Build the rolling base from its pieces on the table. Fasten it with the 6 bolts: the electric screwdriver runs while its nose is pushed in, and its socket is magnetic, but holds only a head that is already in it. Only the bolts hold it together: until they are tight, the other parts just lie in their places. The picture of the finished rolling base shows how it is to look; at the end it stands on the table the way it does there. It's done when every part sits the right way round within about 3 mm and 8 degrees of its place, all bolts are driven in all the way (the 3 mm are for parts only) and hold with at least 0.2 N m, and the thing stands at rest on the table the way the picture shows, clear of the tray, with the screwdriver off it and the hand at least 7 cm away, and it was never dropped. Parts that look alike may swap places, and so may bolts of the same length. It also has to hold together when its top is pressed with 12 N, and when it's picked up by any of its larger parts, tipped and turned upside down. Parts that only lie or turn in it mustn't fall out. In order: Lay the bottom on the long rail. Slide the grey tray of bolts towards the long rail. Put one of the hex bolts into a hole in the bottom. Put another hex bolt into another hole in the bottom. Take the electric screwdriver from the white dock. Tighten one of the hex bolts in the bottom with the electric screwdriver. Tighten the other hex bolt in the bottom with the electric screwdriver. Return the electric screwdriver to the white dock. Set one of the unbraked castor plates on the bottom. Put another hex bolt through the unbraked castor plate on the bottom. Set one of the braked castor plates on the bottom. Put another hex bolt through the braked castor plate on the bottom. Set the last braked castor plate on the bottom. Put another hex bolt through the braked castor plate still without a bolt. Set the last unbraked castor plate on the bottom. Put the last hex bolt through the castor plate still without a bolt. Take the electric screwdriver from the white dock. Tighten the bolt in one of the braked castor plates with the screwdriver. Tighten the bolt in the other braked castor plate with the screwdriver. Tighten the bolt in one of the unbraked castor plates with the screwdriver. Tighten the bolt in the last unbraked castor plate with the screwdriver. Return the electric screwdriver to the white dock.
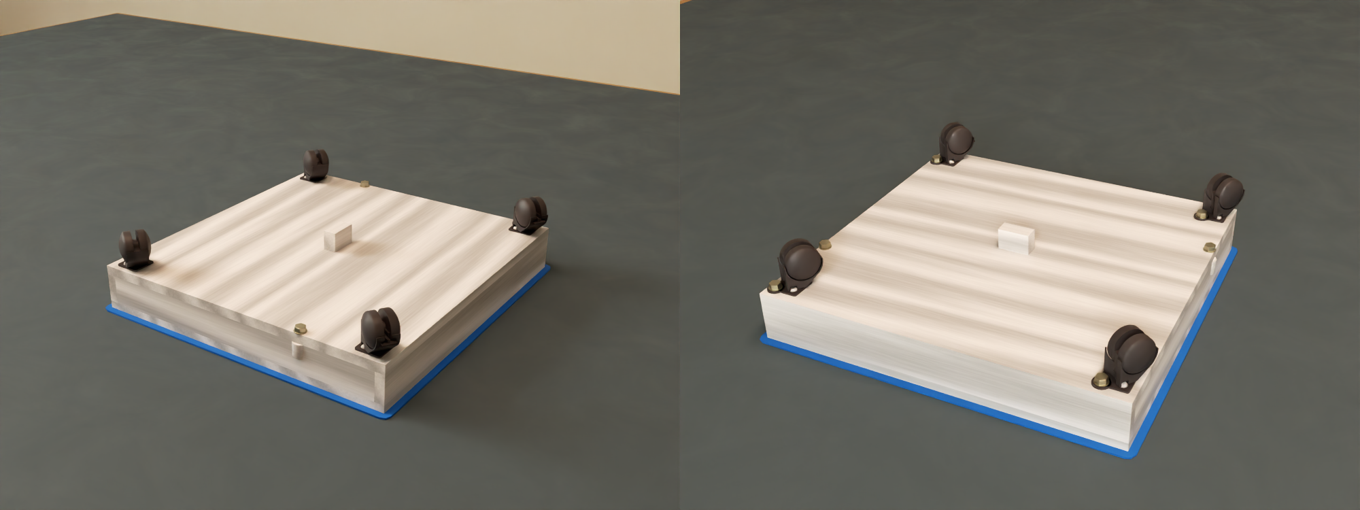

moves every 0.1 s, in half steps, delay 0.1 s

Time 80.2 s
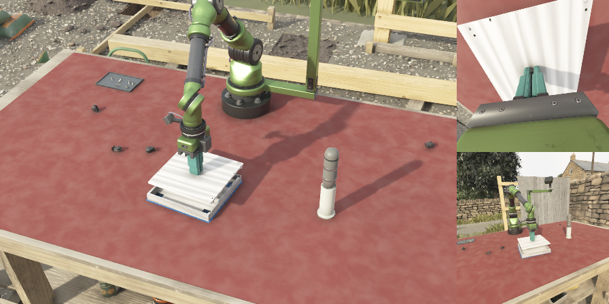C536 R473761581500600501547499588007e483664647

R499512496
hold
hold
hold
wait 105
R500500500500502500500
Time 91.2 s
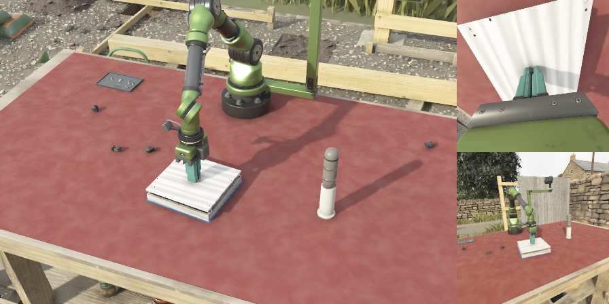C536 R472765580500600500547500588007e482666646

R500504502
R500506502
hold
R500502500
R500504500
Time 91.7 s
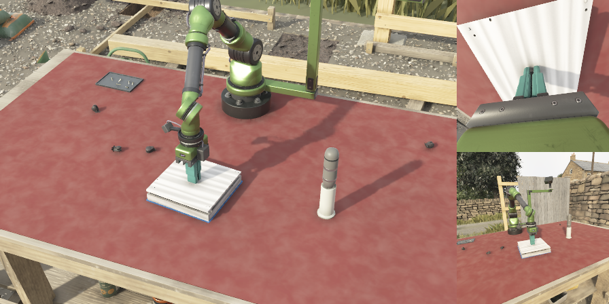C536 R472766581500600500548500588007e482667645

R500504500
R500504500
hold
hold
hold
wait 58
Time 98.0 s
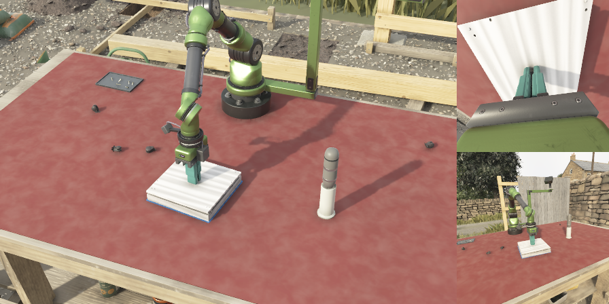C536 R472767581501600500548500588007e482667645

hold
hold
hold
hold
hold
hold
hold
hold
hold
hold
hold
R500502502
hold
R500504502
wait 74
R500502500
R500506500
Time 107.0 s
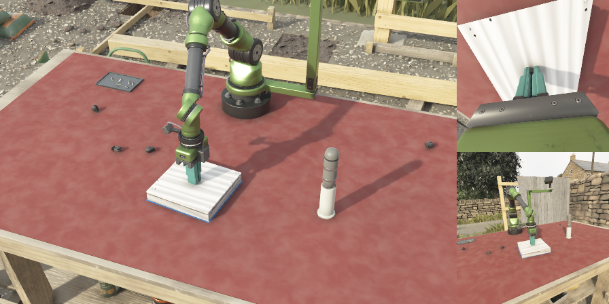C536 R472767581500600500548500588007e482667645

R500506500
R500504500
hold
R500502500500500500514
R500502500500500500512
hold
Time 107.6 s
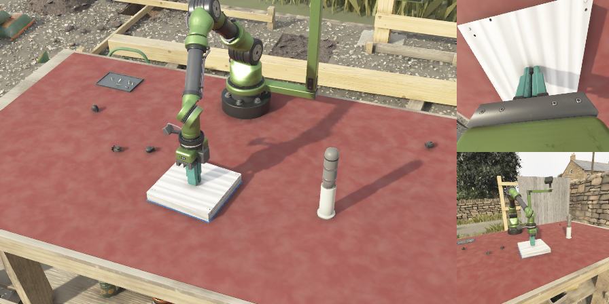C536 R472768581500600500548500588007e482667645

hold
hold
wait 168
R500494500
R500486500500500500503
R497472505500516500500
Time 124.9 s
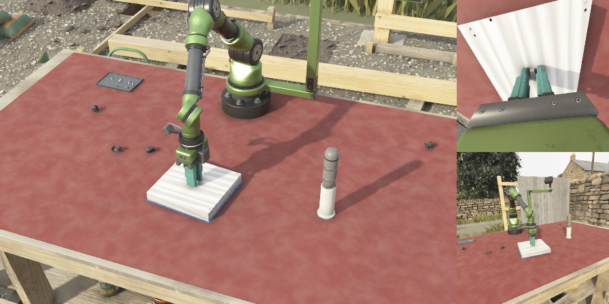C536 R472768581500600500548500588019e482667645

R490456514500540500500
R481454530500566500500
R468464547500586500500
R458476559500594500500
R455482565500596500500
